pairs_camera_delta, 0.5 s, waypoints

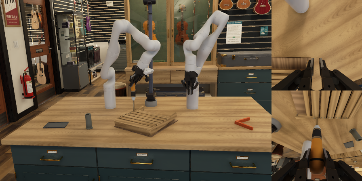R -16 -49 1747, -39 75 54, -61 22 -76, 31. L 369 5 1726, 3 97 25, 79 13 -60, 14. Camera 633, -4 -97 -24

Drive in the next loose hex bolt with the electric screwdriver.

R: position x=+1 y=+6 z=+2 rotation rx=+0.0 ry=+0.1 rz=-0.2 grip=-10 | L: position x=+0 y=+0 z=+0
